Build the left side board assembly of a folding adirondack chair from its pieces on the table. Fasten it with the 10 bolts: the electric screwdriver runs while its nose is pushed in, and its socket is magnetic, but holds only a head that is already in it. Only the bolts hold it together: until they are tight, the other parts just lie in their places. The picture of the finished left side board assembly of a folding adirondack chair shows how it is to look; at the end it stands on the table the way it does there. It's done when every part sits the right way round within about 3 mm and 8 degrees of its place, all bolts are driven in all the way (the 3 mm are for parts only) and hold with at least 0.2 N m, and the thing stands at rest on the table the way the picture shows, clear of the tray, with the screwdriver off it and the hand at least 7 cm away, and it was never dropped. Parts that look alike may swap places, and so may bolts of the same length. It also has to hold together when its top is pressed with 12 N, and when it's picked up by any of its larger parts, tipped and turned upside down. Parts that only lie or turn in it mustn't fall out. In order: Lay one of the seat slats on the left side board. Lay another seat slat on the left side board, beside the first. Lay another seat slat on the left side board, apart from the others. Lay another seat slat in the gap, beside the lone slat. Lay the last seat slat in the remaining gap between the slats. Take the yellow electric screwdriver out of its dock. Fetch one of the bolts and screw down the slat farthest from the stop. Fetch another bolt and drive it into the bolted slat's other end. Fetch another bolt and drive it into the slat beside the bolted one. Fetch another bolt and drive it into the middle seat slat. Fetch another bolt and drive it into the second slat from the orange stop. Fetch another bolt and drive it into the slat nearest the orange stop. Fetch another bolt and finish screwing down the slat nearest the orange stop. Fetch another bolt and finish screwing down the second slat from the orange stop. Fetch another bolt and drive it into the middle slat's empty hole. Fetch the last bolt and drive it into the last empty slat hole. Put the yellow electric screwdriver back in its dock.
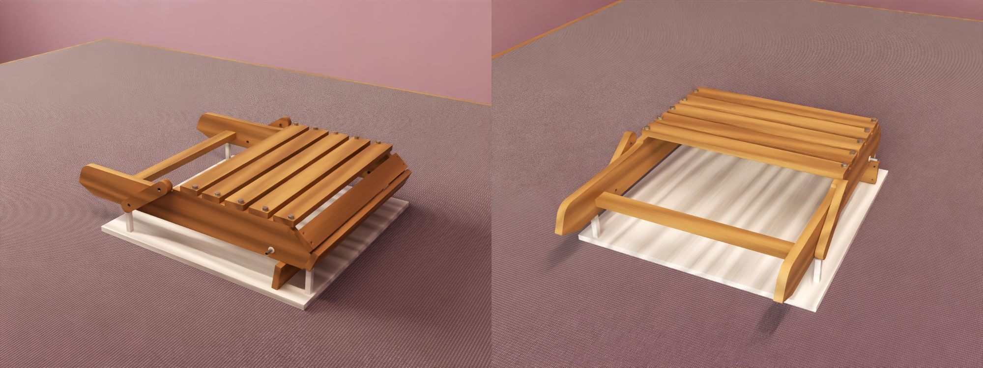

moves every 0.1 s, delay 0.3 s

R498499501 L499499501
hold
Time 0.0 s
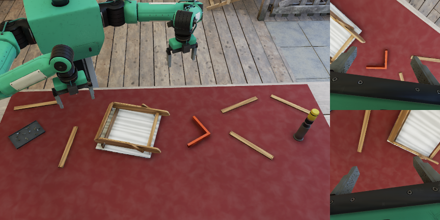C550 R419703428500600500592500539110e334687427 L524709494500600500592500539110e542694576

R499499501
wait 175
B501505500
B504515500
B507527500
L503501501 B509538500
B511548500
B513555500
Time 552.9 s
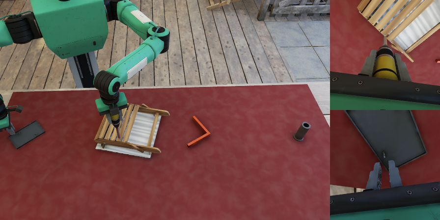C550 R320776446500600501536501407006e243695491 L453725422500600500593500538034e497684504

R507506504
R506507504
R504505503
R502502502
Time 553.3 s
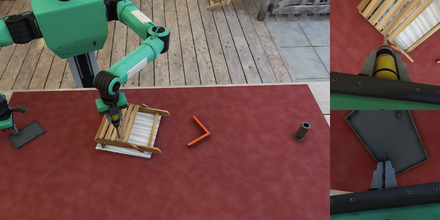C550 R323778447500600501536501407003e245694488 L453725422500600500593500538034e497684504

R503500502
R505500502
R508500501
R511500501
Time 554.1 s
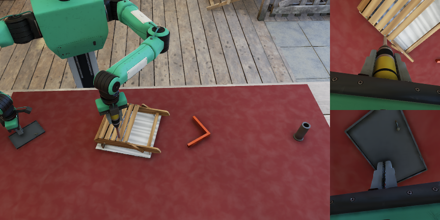C550 R328780447500600501536501407003e248693483 L453725422500600500593500538034e497684504

R498495501e498504503
R496492499 Le499497499
R492492499e494504508
R491489497
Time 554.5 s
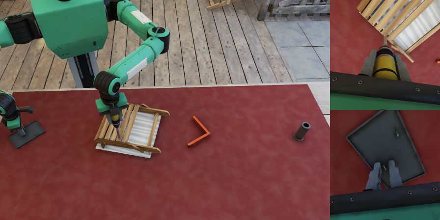C550 R330780447499600500536501407016e250692481 L453725422500600500593500538034e497685504

R491493498
R495494498
R497497500
hold
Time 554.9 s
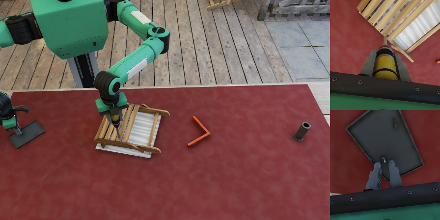C550 R326776446500600500536501407016e246694485 L453725422500600500593500538034e497685504

hold
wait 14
R500500501500499500493
R501502501500497500500
R502504502500495500500
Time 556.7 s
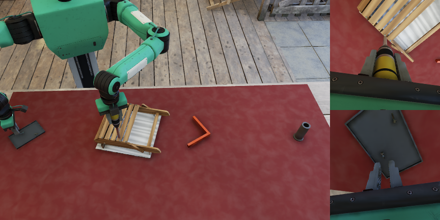C550 R325776446500600501536501407016e246694486 L453725422500600500593500538034e497685504

R503507503500494500500
R503509503500494500500
R502509502499495500500
R501508502499497500500
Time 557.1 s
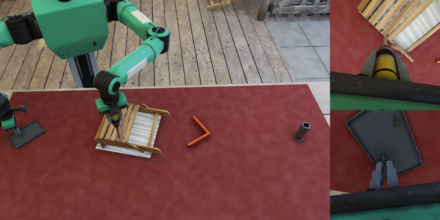C550 R326778446500600501541501409008e246694485 L453725422500600500593500538034e497685504

R501505502500498500500
hold
R501500501
hold
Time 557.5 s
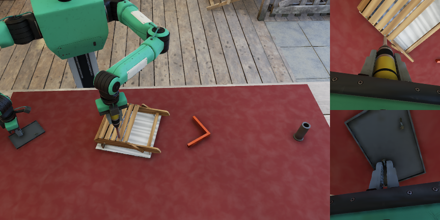C550 R326782446500600500547500412008e248694484 L453725422500600500593500538034e497685504

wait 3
R500500501500500500503
R500500501500500500503
R501500502500500500503
R502500502500500500497
R503500503
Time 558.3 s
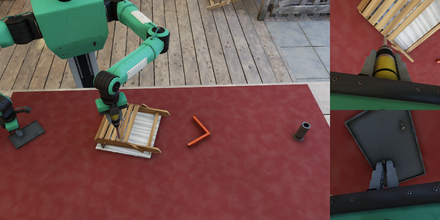C550 R326782446500600500548501412008e248694483 L453725422500600500593500538034e497685504

R504500503
R504500503
R503500503
hold
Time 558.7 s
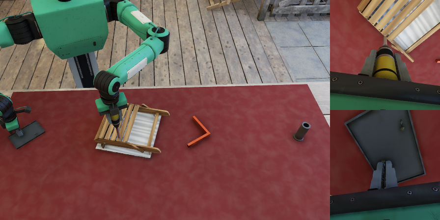C550 R327782446499600500548501412005e248694483 L453725422500600500593500538034e497685504

R501500502500500500495
hold
hold
hold
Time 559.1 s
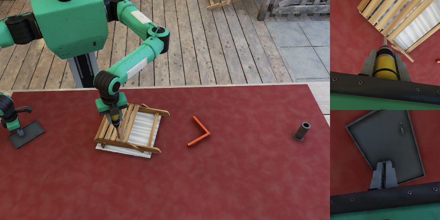C550 R328782447499600500548500412005e249694482 L453725422500600500593500538034e497685504

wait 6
R500499502
R500496502
R501491503500500499500
R506486502501501497500
R513483501502501494500
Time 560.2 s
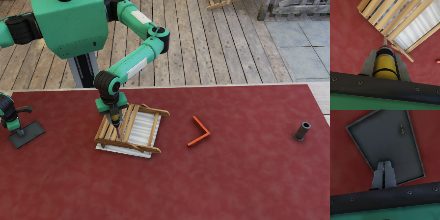C550 R328782447500600500548500412002e249694482 L453725422500600500593500538034e497685504

R525482501504501489500
R535483503507501484500
R544485505509501480500
R551488506510502477500 L500497502
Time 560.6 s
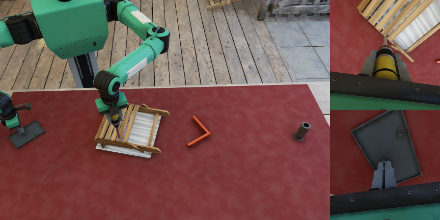C550 R330777447504600502547500412002e248694483 L453725423500600500593500538034e497685504

R554489506510502475500 L500492502
R554488506511502475500 L498486503
R554486507511502475500 L492482507
R554484506511502474500 L486480513
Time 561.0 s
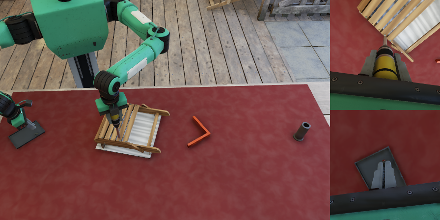C550 R349771449532594514545498410002e251693479 L453725423500600500593500538034e497685504

R553484507511502474500 L479481520
R552485508511502475500 L472484526
R552485507512502475500 L466489531
R551485506512501475500e525531480 L463493533e499486502
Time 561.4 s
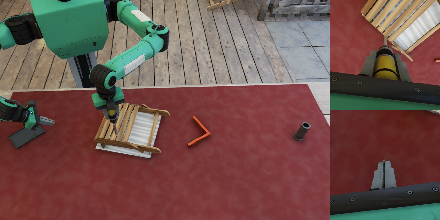C550 R373765451564572527541497409002e257695472 L450719425500600500593500538034e497681504

R549486507511501477500 L462495535
R546487507509501480500 L461495536e494491499
R537489507507501485500 L462496534
R527491507505501489500 L465497530
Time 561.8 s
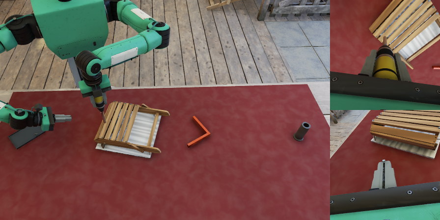C550 R395759453586538535539499408002e266706463 L436714437501600500593500538034e497677505

R517494506 L472501523
R510497505501500498500 L480506516
L490509510
L497510505
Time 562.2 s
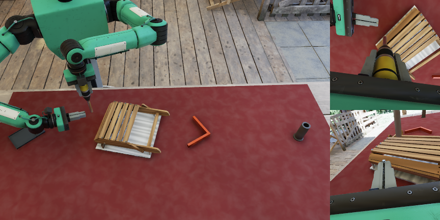C550 R412754456592513537538501407002e276720459 L419713451501600500593500538034e494674504

L500507503
L500503502
hold
hold
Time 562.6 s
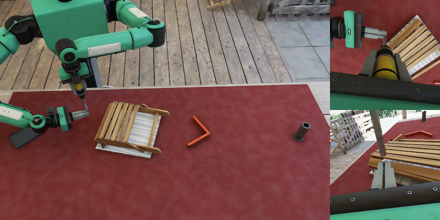C550 R414754456592511537537501407002e277721458 L414717456500600500593500538034e493676503

L501498502
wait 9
L501499502
L501501502
L501502502
L501501502
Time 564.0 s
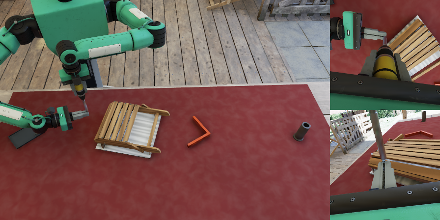C550 R414754456592511537538501407002e277721458 L414719456500600500593500538034e493676503

L501501502
R501498501 L501502502
L501503501
L500504501
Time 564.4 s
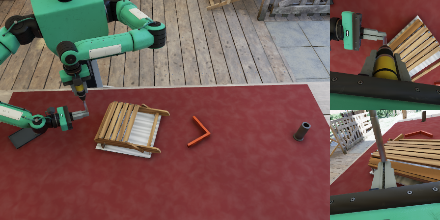C550 R414754456592511537538501407002e277721458 L414720456500600500593500538034e493677503

L500504501
L500503502
hold
hold
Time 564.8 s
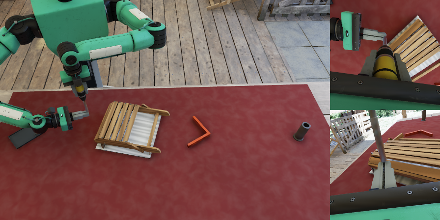C550 R414754456592511537537501407002e278721458 L414721456500600500593500538034e493678503

L500502501
hold
L500503501
L500503502
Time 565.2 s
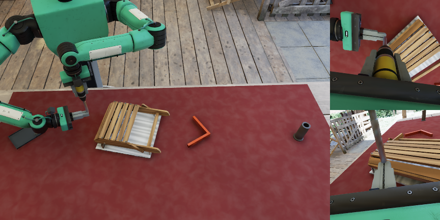C550 R414754456592511537537501407001e278721458 L414721456500600500593500538034e493678503

L500503502
hold
L499500501
L499496501
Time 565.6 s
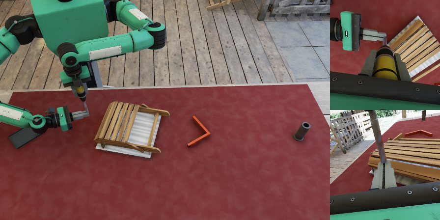C550 R414754456592511537537501407002e278721458 L414721456500600500593500538034e493678503

L500496501
L500499502
hold
hold
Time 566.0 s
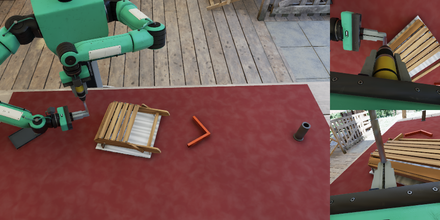C550 R414754456592511537537501407002e277721458 L413721456501600500593499538034e493677502

hold
hold
R500499502500501500515
hold
hold
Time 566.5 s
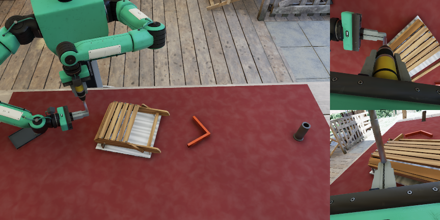C550 R414754456592511537538501407001e278721458 L413720456501600500593499538034e493677502

hold
L501495501
L501491501
R501499501 L500489502
L500488502
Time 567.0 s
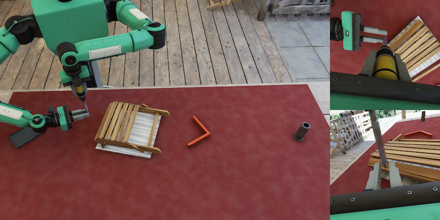C550 R414754457592511537537501407016e277721458 L413721456500600500593500538034e493678503

L500490502
hold
hold
hold
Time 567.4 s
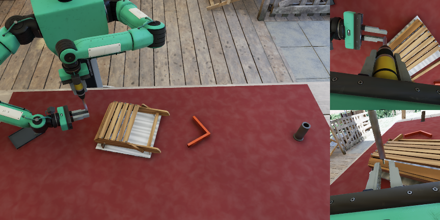C550 R414754456592511537537501407016e277721458 L413717456500600500593500538034e493676503

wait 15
L502498500
L506498497
L511498492
L518498485
